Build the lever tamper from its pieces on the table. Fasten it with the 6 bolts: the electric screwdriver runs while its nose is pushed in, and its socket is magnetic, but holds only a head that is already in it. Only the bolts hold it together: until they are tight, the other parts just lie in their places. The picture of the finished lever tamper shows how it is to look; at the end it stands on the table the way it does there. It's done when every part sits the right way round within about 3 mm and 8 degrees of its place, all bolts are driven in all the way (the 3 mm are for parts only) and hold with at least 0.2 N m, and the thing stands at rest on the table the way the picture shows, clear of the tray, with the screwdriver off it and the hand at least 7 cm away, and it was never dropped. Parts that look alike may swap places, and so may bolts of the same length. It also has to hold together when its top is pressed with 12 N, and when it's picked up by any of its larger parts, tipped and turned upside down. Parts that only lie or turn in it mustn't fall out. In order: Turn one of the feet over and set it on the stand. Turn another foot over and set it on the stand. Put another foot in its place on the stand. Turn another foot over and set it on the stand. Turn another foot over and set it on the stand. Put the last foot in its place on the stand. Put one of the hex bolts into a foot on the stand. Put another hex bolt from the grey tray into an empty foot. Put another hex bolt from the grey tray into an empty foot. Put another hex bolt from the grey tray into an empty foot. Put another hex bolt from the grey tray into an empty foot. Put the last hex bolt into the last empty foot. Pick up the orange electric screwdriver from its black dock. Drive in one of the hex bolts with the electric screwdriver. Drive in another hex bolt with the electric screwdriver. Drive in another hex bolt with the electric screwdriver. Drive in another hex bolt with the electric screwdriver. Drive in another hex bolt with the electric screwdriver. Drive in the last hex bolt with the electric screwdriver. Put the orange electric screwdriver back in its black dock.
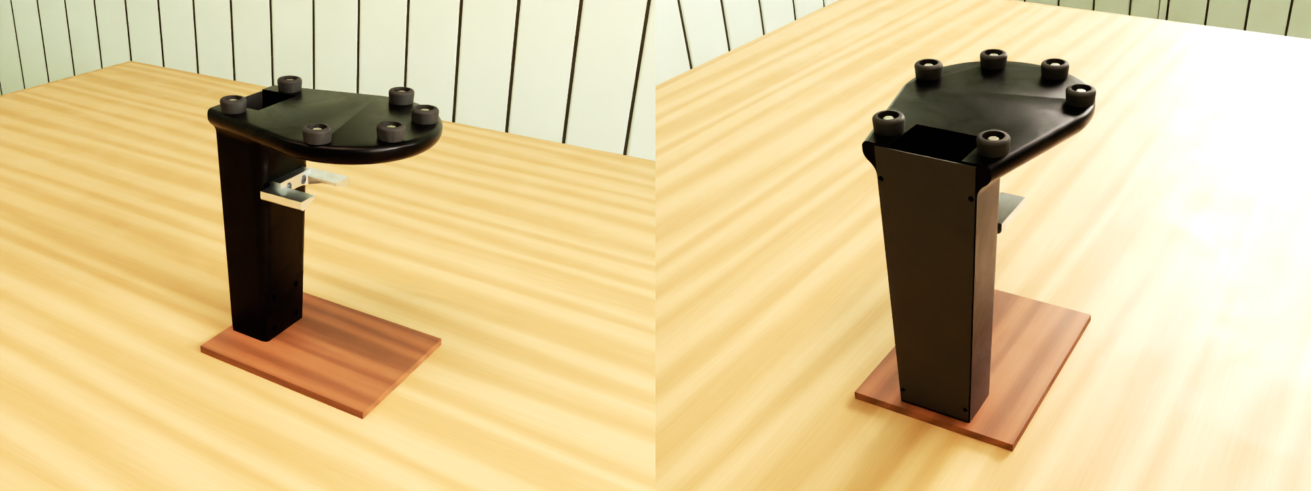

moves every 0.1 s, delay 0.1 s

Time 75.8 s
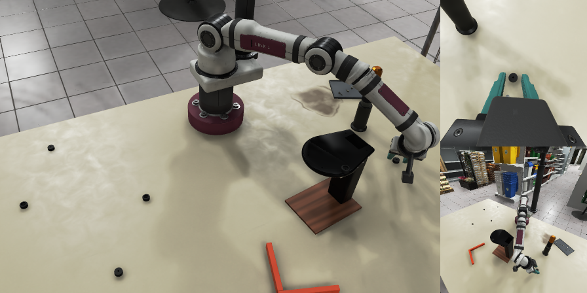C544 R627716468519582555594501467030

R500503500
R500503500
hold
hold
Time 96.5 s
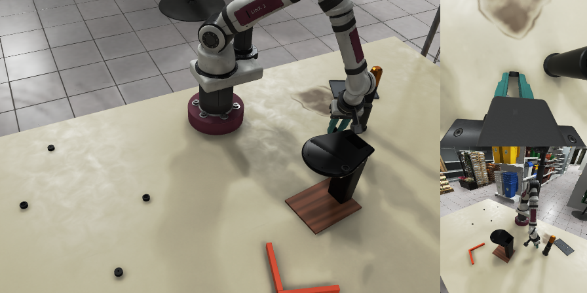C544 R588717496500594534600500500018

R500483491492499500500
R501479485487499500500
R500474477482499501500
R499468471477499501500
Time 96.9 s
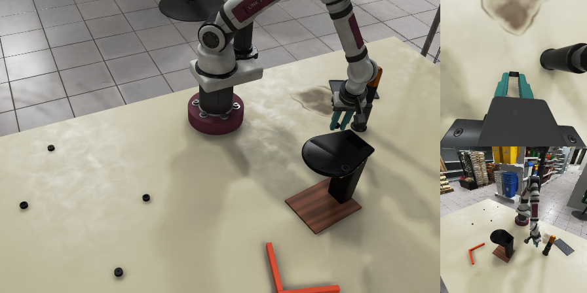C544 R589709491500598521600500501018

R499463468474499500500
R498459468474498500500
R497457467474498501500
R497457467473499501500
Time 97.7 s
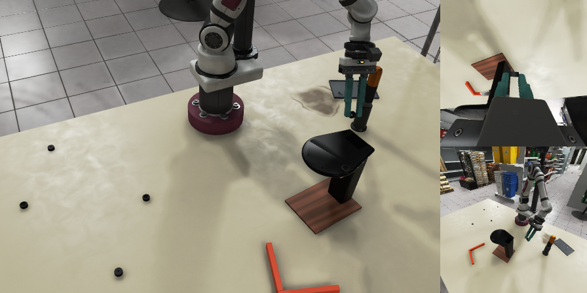C544 R586674463503585447600500505018

R495470462470499499500
R495478465472499499500
R495487471476499499500
R496493479481499499500
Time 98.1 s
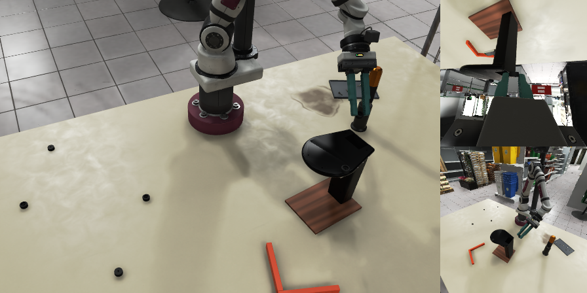C544 R584662448506557418600500507018

R497497486487499499500
R498499492492500500500
hold
R499500500499500500500
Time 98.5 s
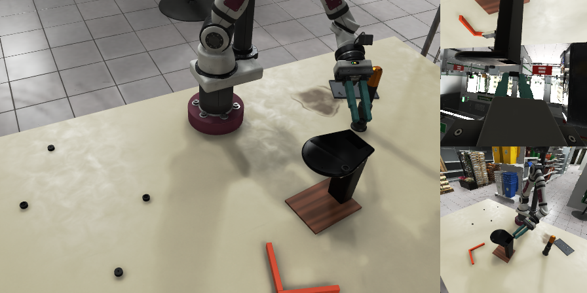C544 R583661443507543410600500508018

hold
R500500500
hold
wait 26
R500500497
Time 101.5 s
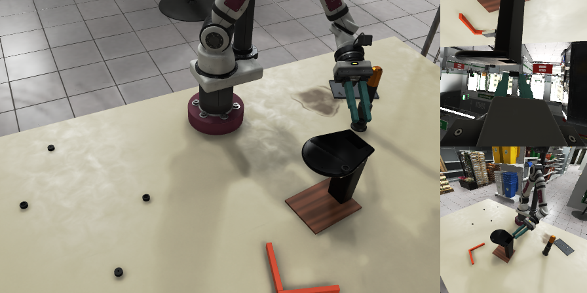C544 R583661443507543410600500508018

R500500492
R501501485
R501501476
R501501471
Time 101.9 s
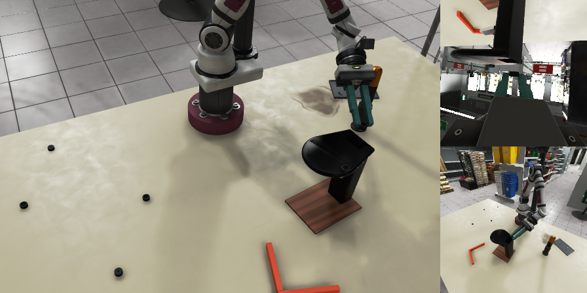C544 R584662436507543410600500508018

R502501471
R501504477
R501508488
R500509496
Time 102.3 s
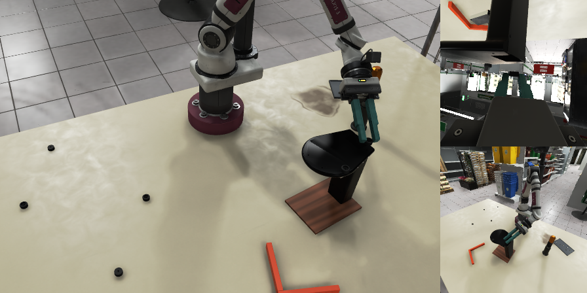C544 R584663427507543410600500508018

R500507500
R500505500
R501504500
R500503500
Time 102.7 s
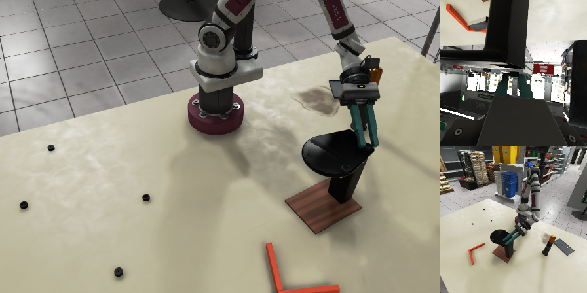C544 R585666426507543410600500508018

R500502500
R500502500
R500502500
R500502500500500500514
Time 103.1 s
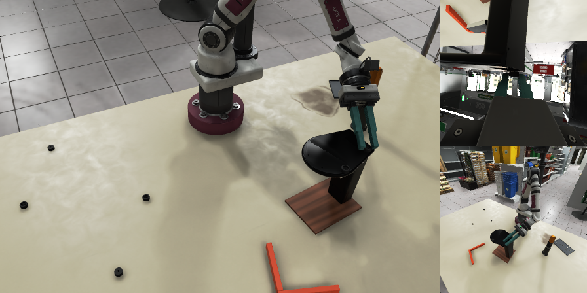C544 R585667427507543410600500508018

hold
R500501500500500500508
hold
hold
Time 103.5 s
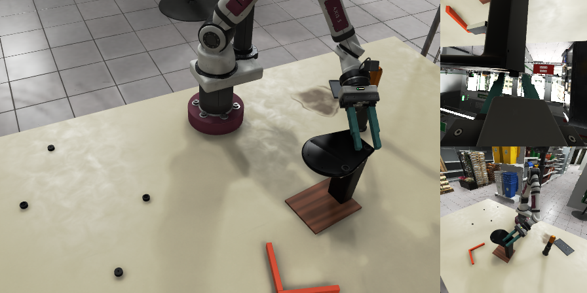C544 R585667427507542410600500508028

hold
hold
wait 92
R500496500
R499490500
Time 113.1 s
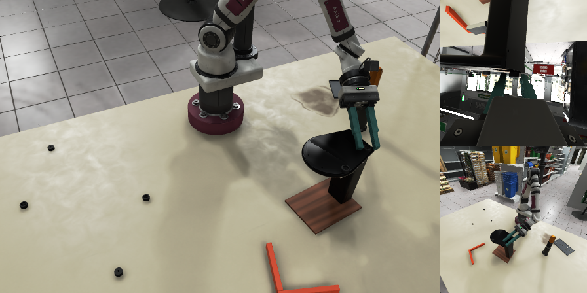C544 R585667427507542410600500508026

R494487498502504500500
R486488495504511500500
R478490492506518499500
R471493491508524499500
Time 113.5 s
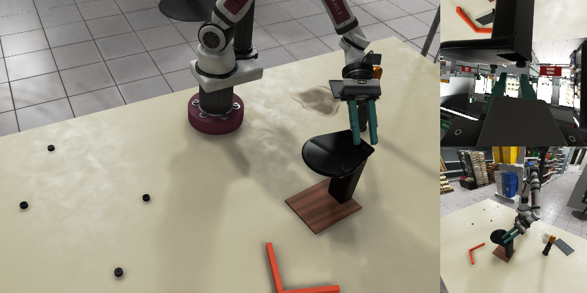C544 R579662424494548412600499493026

R469495492509527498500
R468497493509528498505
R468498494509528497500
R467500495508528496500
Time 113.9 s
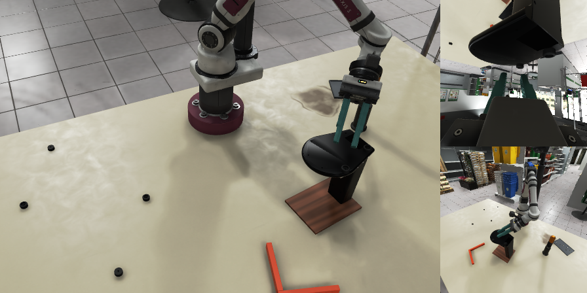C544 R565660421463560429589500454031

R468501496507528495496
R470501498507529494497
R472502499506528493500
R472504500506528493500
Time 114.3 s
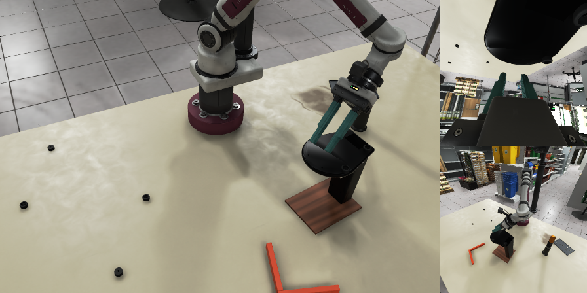C544 R552661420445571456562499421028

R472505501505528493500
R473506502504528492500
R474507501502528491500
R474508500502528491504
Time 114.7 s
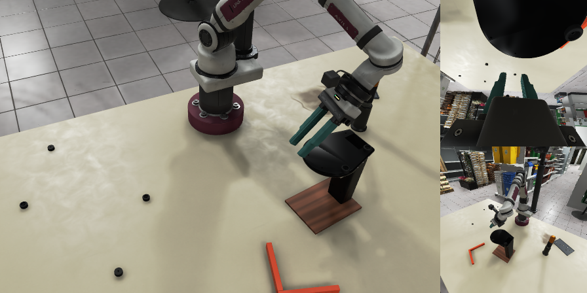C544 R540663420443581486524500403028

R475509501501527491500
R477509502500527491500
R477510501499527491500
R477510501498528491500
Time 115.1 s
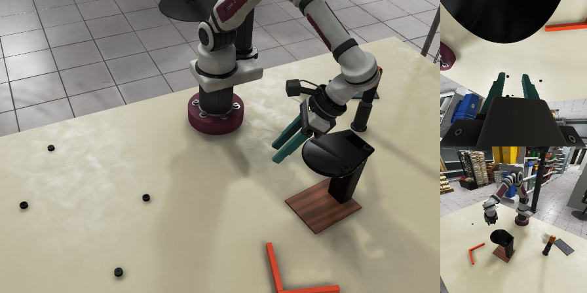C544 R530668420454588508483500401032

R478511502497528491500
R479512502496528492500
R479513501495527492503
R478513501494527492500
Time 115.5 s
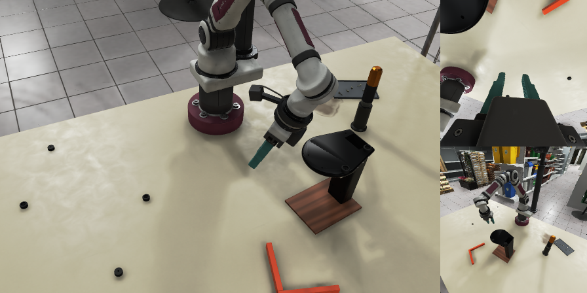C544 R520673421472594519444500417032

R479513501493527493500
R480514501493528494495
R480515501493528495500
R480515501492527496500
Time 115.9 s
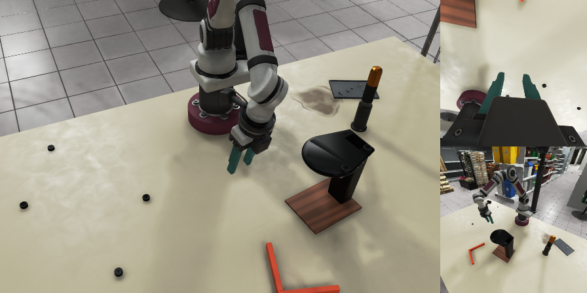C544 R511679421490598517415501448030

R479515501491527497500
R479515502490527497500
R479514502490527498500
R478514502490528500500
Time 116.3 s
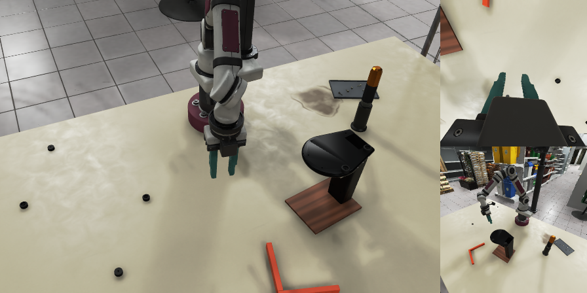C544 R502686421500600505401501486030

R477514502491528501500
R477514502491527502500
R477514502490527503500
R477513503490527504500
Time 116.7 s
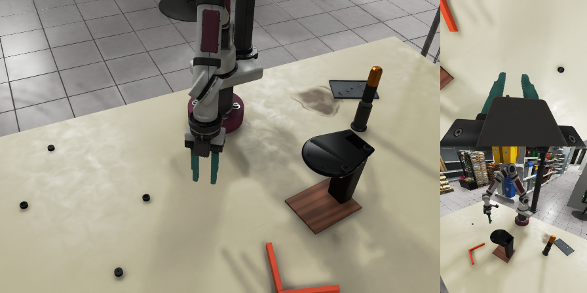C544 R492692422498600491404501528030

R476513503491527505500
R475513504492527505500
R476513505493528506500
R476513505493528507500
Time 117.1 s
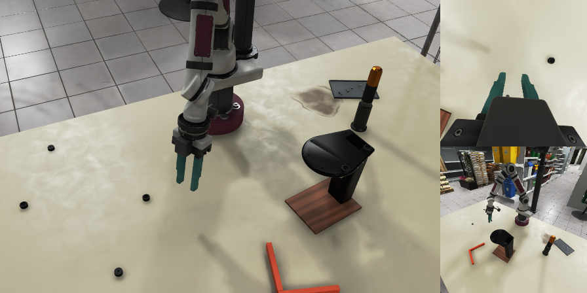C544 R481698424486597482424501565030

R476513506494527509500
R475512507494528509500
R475510507495528510500
R475509508496528511500
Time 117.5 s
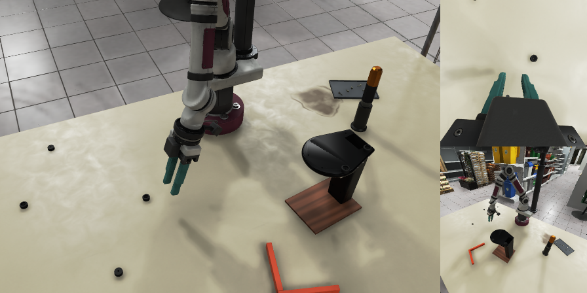C544 R471704427468593484457501590030

R477507508497525510500
R480506508498523509500
R484504506499518508500
R490503504500512506500
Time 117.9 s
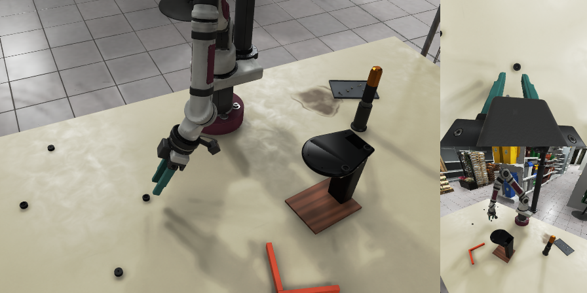C544 R462707430453588494489501599030

R494502502500506504500
R498500501500502502500
R500500500
R500500500
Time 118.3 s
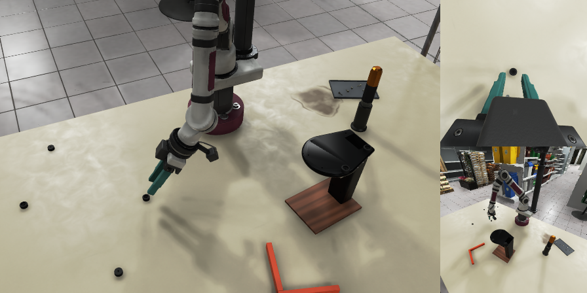C544 R461707431450586497495501600030

hold
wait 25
R499501500500500498500
R498504500500500495500
R497507500500500492500
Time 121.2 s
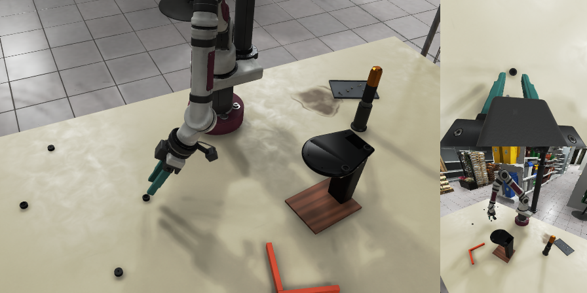C544 R461708431452587497495501600030

R496510501501500488500
R495511500501500485500
R494511500500500484500
R494511499500500486500
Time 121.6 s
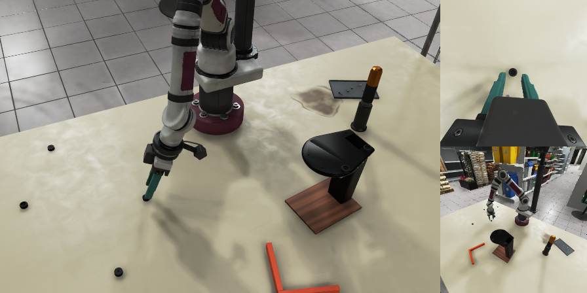C544 R458713431472596499495500600030

R495510498500500489500
R497509499500500493500
R499507499
R500505500
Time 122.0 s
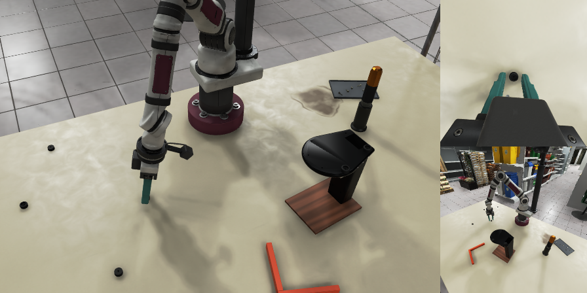C544 R457717430482598499495500600030

R500504500
hold
R500502500
hold
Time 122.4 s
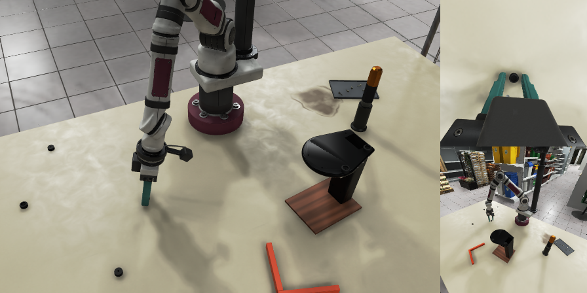C544 R457718430482598499495500600030

R500501500500500500484
hold
hold
hold
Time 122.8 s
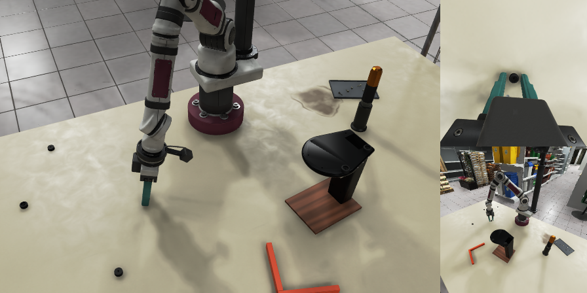C544 R457718430482598499495500600020

hold
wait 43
R500496500
R501490500
R508485496
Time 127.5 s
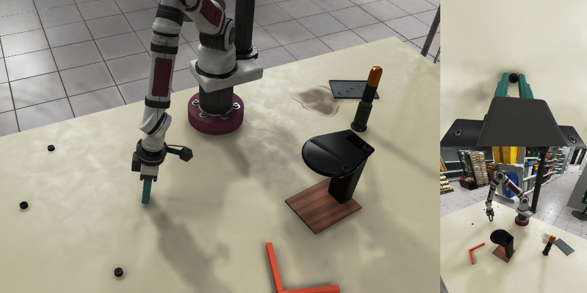C544 R457716430482598498495501600018

R517483491
R526479487500501500500
R534476484
R538473482
